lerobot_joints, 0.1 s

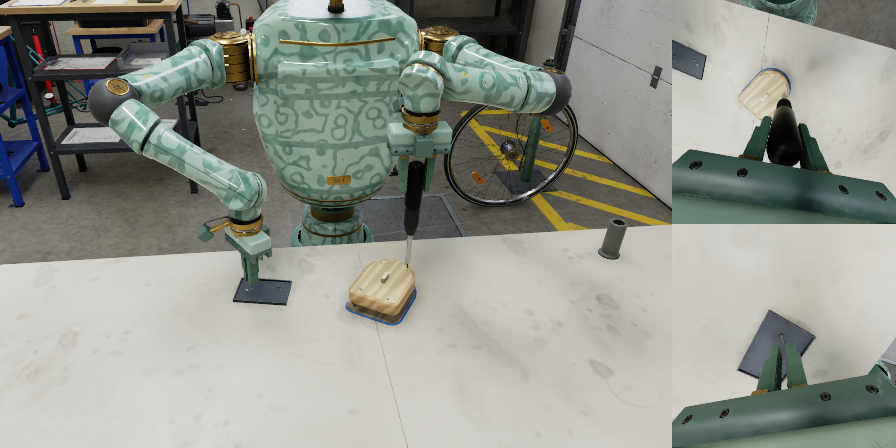R joints 100 45 -124 116 -125 70 114, 405 -217 39, 0 0 -100, -85 -52 0, 8. L joints 96 32 -76 112 138 -128 125, 435 114 257, 0 0 -100, 0 100 0, 35. Torso joints 293. Camera 1355 -145 756, -84 10 -53, 11 99 0
{"right_j1.pos": 99.7, "right_j2.pos": 45.3, "right_j3.pos": -124.1, "right_j4.pos": 116.0, "right_j5.pos": -125.2, "right_j6.pos": 70.4, "right_j7.pos": 113.9, "right_grip.pos": 8, "left_j1.pos": 95.8, "left_j2.pos": 32.5, "left_j3.pos": -76.2, "left_j4.pos": 112.1, "left_j5.pos": 137.7, "left_j6.pos": -127.9, "left_j7.pos": 125.1, "left_grip.pos": 31, "t1.pos": 293.4}

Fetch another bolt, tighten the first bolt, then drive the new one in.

{"right_j1.pos": 99.6, "right_j2.pos": 45.3, "right_j3.pos": -124.1, "right_j4.pos": 116.0, "right_j5.pos": -125.2, "right_j6.pos": 70.3, "right_j7.pos": 113.9, "right_grip.pos": 8, "left_j1.pos": 95.9, "left_j2.pos": 32.6, "left_j3.pos": -76.1, "left_j4.pos": 112.2, "left_j5.pos": 137.9, "left_j6.pos": -127.8, "left_j7.pos": 125.1, "left_grip.pos": 22, "t1.pos": 293.4}
